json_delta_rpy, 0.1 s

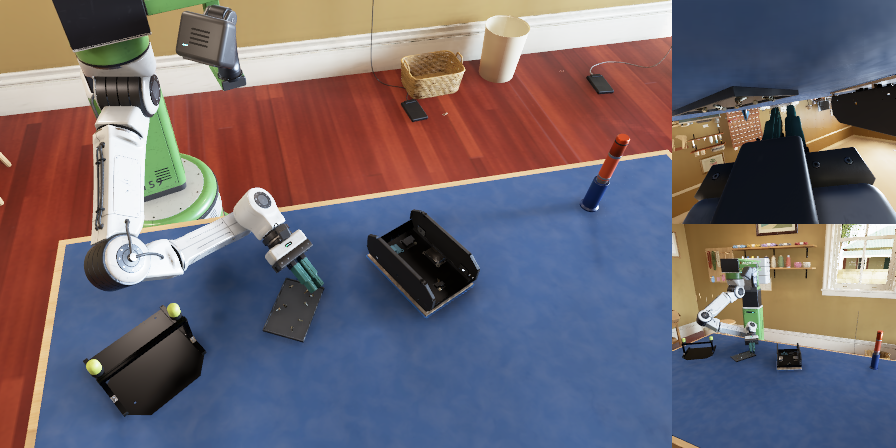R 728 239 796, 84 28 -47, -32 95 0, 9. Base. Camera 1387 -28 1819, -59 29 -75, 44 90 0

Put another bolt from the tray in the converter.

{"arm": {"position": {"x": 1.4, "y": -6.2, "z": 0.0}}}
